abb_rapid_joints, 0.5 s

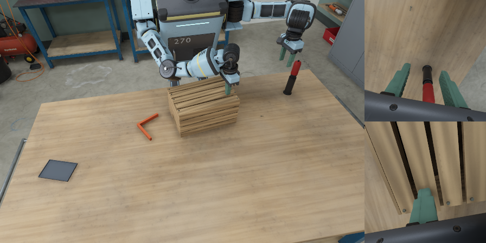R joints 86 -15 -55 75 45 -117 149, 462 118 174, 2 1 -100, -98 -17 -2, 0. L joints 111 80 -71 117 96 -104 -44, 397 420 266, 0 0 -100, -99 -16 0, 52. Torso joints 421. Base. Camera 1331 -203 931, -68 7 -73, 15 99 -4
T_ROB_R: MoveAbsJ [85.8,-15.3,-54.6,75.2,45.2,-116.8,149.5], vmax, fine, tool0;
T_ROB_R: g_MoveTo 0.0;
T_ROB_L: MoveAbsJ [111.4,80.3,-71.2,116.6,96.4,-103.7,-44.0], vmax, fine, tool0;
T_ROB_L: g_MoveTo 52.0;
Set_torso [420.7];
Set_base [0.0,0.0,0.0];

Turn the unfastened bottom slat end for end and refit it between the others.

T_ROB_R: MoveAbsJ [84.8,-14.9,-55.3,73.8,45.0,-116.1,149.1], vmax, fine, tool0;
T_ROB_L: MoveAbsJ [111.5,80.0,-71.2,116.2,96.4,-103.9,-44.1], vmax, fine, tool0;
Set_torso [419.7];
Set_base [-0.1,0.0,0.0];
